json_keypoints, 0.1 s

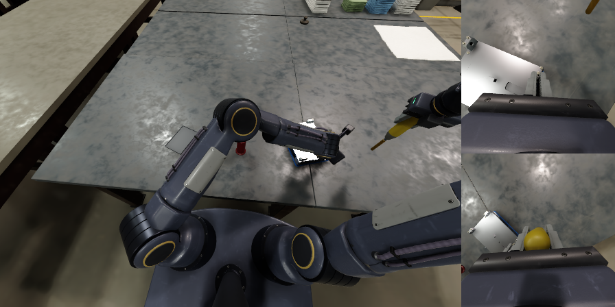R 466 -520 271, 38 -16 -91, -40 -92 0, 34. L 450 -365 82, 40 -49 -77, -80 -60 -4, 6. Base. Camera 40 4 691, 51 6 -86, 11 -99 0
{"right": {"points": [420.0, -499.8, 380.0, 476.7, -494.7, 270.9, 455.1, -544.3, 270.8]}, "left": {"points": [401.5, -305.9, 174.3, 439.5, -373.0, 81.5, 460.5, -357.5, 82.5]}, "base": [0.0, 0.0, 0.000]}

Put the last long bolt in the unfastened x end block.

{"right": {"points": [419.7, -499.6, 381.1, 469.7, -510.0, 272.0, 461.6, -528.7, 271.9]}, "left": {"points": [401.3, -305.9, 173.3, 441.7, -371.3, 80.6, 457.9, -359.3, 81.4]}, "base": [0.0, 0.2, 0.000]}
